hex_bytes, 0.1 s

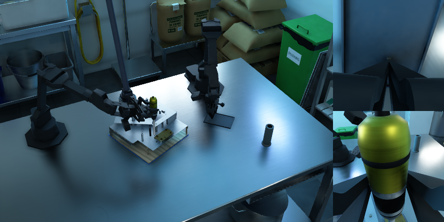R -68 1055 1335, 87 32 39, 41 0 -91, 34. L 222 1288 1552, 0 100 0, -26 0 -96, 0. Camera 1308, -1 63 78, 100 1 0

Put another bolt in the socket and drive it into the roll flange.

8008008008008008008E78268027FE800800800FFF
